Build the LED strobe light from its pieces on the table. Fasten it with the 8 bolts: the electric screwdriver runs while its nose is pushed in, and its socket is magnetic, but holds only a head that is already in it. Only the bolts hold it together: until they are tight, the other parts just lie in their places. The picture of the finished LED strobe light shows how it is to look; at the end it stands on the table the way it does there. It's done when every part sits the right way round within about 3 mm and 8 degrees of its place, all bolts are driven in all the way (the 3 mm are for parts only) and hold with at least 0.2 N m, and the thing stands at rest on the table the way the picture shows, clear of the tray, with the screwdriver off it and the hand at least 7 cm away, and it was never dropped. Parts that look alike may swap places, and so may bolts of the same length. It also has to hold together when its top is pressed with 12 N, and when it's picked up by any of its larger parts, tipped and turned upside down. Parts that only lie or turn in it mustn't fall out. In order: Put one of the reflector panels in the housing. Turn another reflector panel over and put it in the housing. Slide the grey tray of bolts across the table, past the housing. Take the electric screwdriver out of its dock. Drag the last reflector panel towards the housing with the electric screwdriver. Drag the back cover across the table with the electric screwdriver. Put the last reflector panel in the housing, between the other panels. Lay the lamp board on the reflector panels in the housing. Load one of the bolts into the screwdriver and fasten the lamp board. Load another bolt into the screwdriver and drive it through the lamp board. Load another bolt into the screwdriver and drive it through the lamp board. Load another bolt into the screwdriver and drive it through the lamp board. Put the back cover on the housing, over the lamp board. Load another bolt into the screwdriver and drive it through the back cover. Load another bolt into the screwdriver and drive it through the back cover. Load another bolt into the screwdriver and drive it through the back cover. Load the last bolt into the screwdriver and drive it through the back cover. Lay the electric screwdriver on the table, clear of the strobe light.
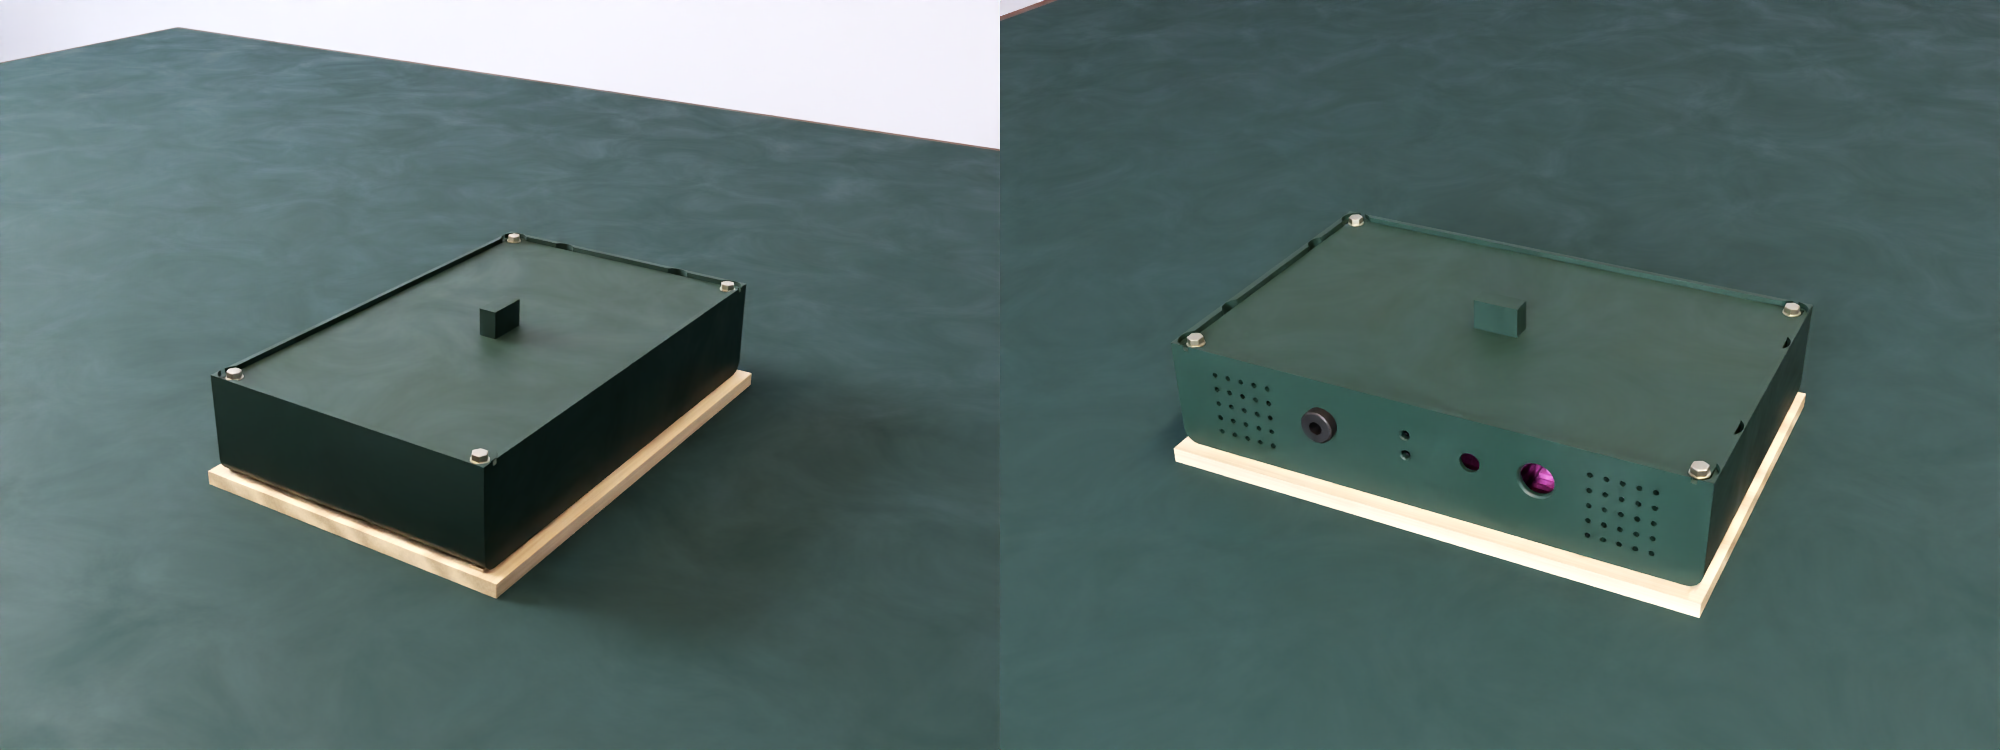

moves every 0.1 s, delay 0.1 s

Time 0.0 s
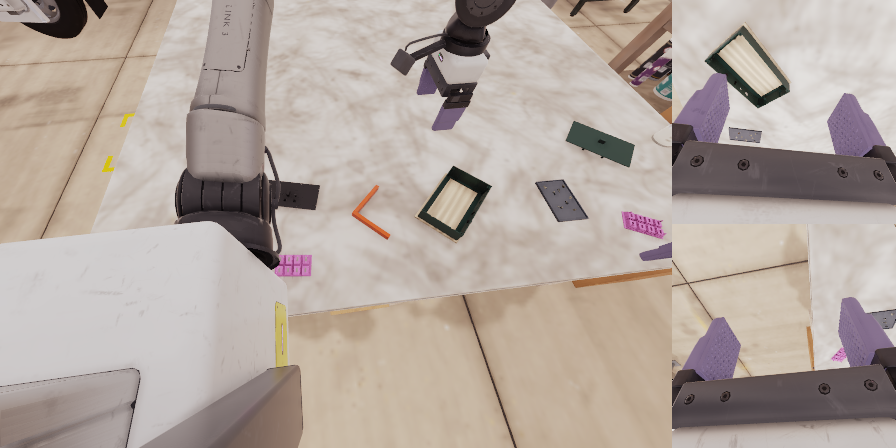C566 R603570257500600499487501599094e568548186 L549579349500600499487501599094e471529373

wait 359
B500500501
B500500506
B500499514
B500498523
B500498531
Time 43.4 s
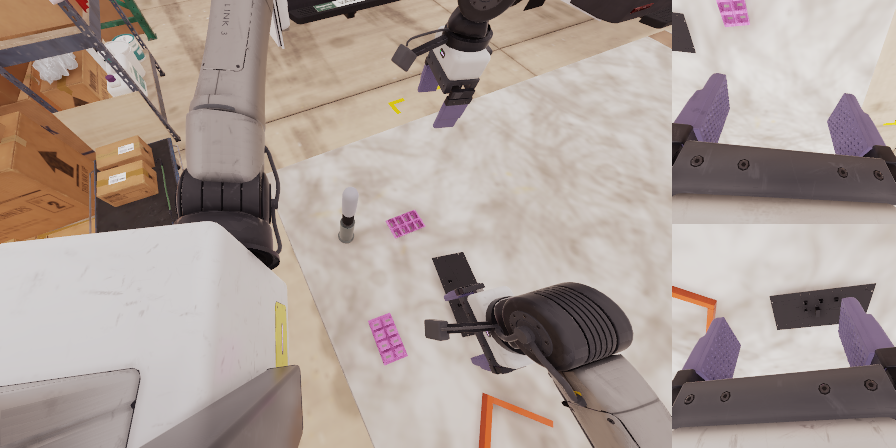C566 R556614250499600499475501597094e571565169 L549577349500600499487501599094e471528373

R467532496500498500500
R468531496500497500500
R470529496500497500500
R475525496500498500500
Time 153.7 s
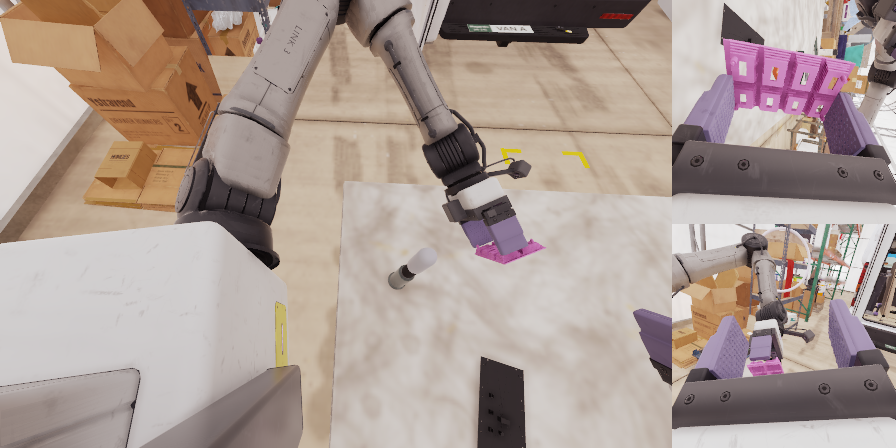C566 R586553254457466583589468533076e566546148 L570593281542534416485411457085e500535368

B500500491
B500500486
B500500481
B500500477
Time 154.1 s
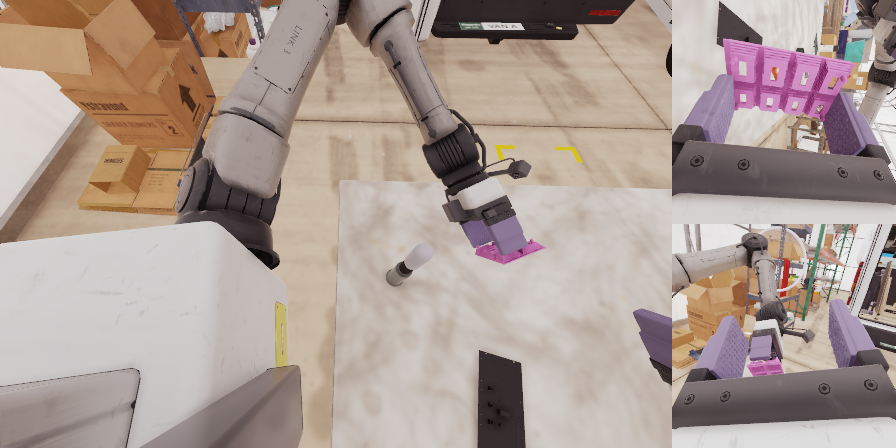C565 R586553254457466583589468533076e566546149 L570593281542534416485411457085e499535368

B500500473
B500500469
B500500464
B500500460
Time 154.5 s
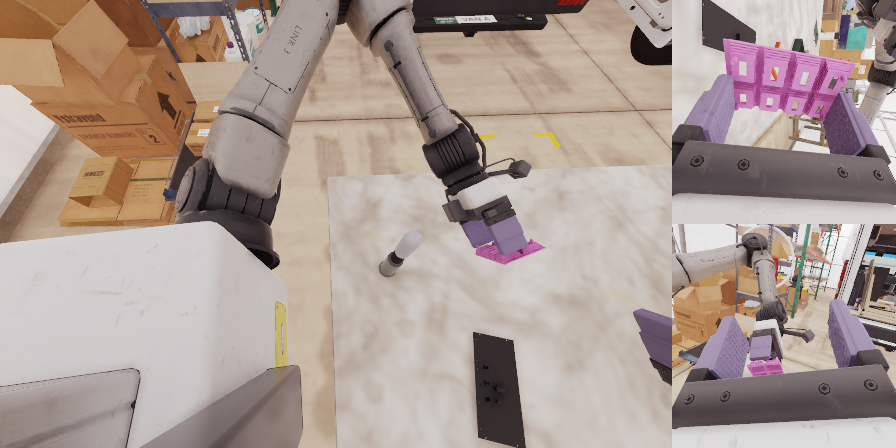C565 R586553254457466583589468533076e567546149 L570593281542534416485411457085e499535368

B500500457
B500500453
B500500449
B500500445
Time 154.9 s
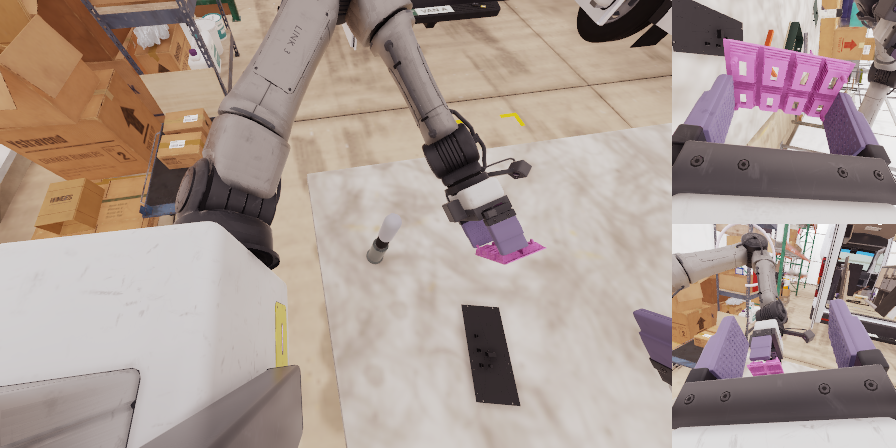C565 R586553254457466583589468533076e567546150 L570593281542534416485411457085e498535368

B500500442
B500500439
B500500436
B500500433
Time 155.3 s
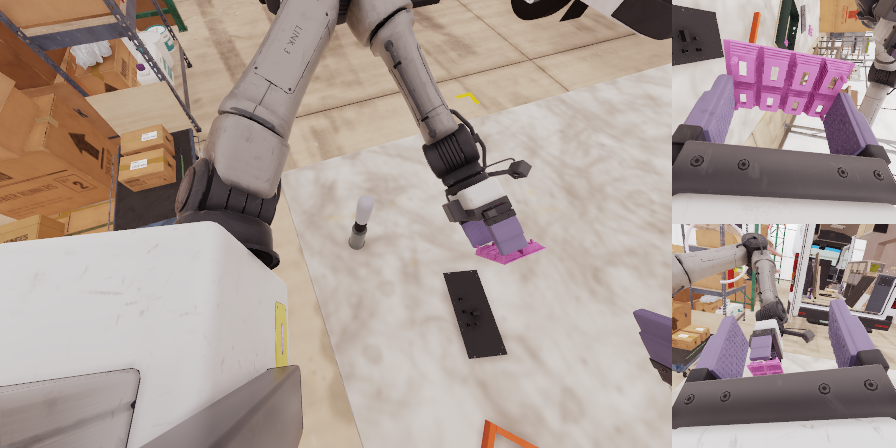C565 R586553254457466583589468533076e566546148 L570593281542534416485411457085e500535367

B500500430
B500500427
B500500425
B500500422
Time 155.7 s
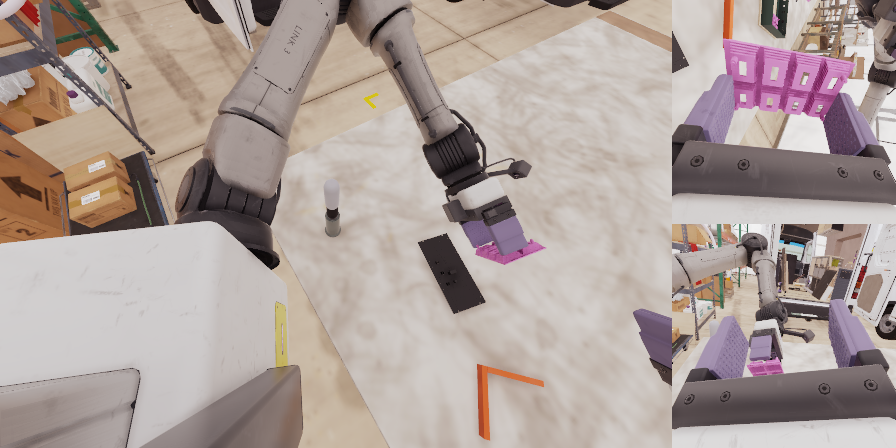C566 R586553254457466583589468533076e568546151 L570593281542534416485411457085e497535368

B500500420
L500500500500499499500 B500500419
B500500417
B500500415
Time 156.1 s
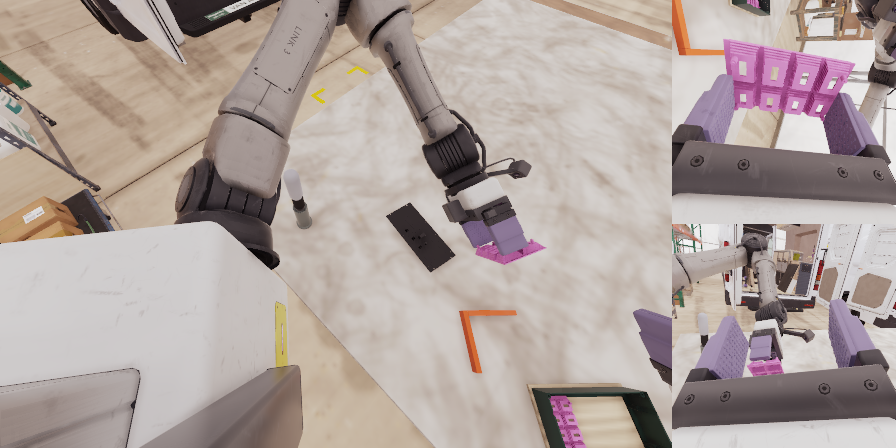C566 R586553254457466583589468533076e568546151 L570593281543534416485411457085e496535369

B500500414
B500500414
B500500413
B500500412
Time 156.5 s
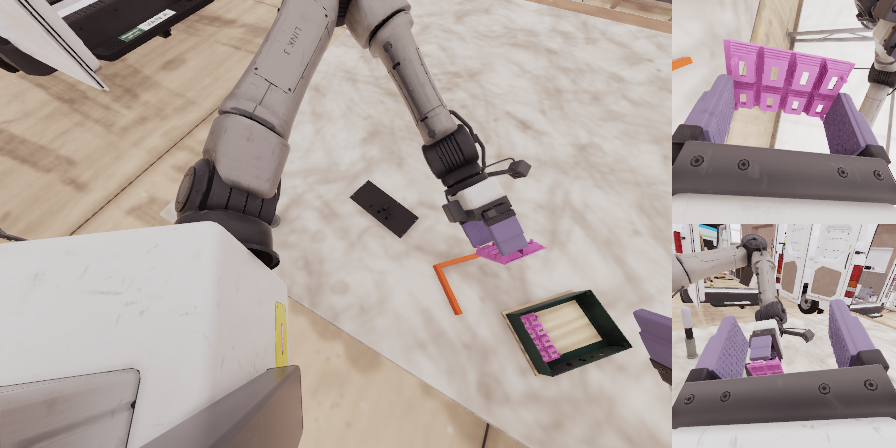C566 R586553254457466583589468533076e568546151 L570593281543534416485411456085e496536369

B500500411
B500500412
B500500412
B500500412
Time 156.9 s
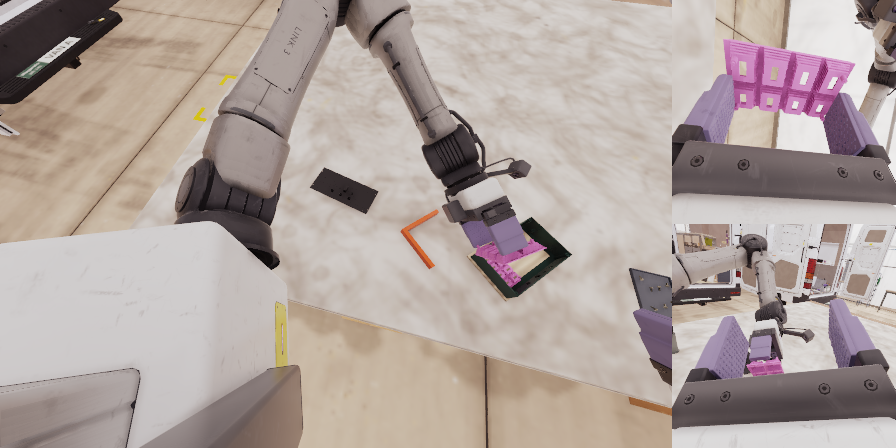C566 R586553254457466583589468533076e568546151 L570593281543534416485411457085e495536369

B500500413
B500500413
B500500414
B500500415
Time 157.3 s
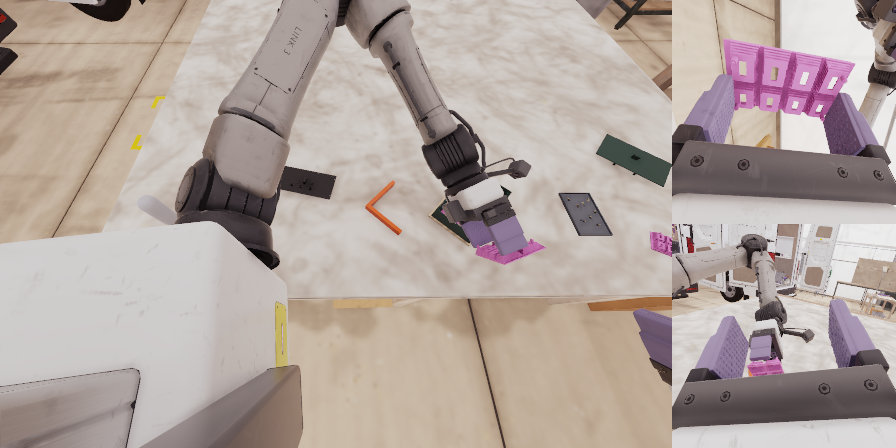C566 R586553254457466583589468533076e568546151 L570593281543534416485411456085e495536369

B500500417
B500500418
B500500421
B500500423
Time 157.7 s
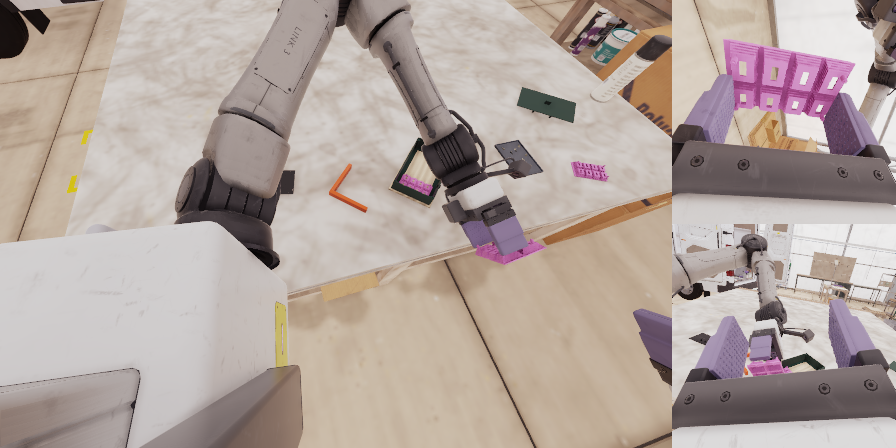C566 R586553254457466583589468533076e568546151 L570593281543534416485411457085e496536369

R500500501 B500500425
B500500427
B500500429
B500500432
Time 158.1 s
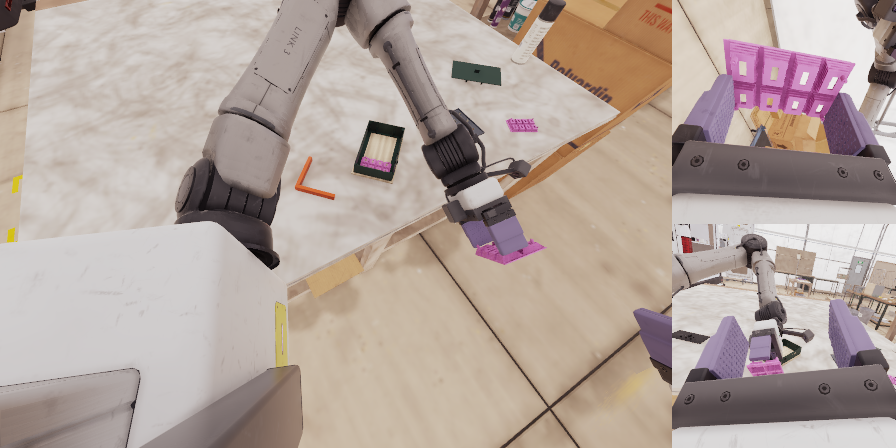C566 R586553254457466583589468533076e566546148 L570593281543534416485411457085e500536368

B500500435
B500500439
B500500442
B500500446
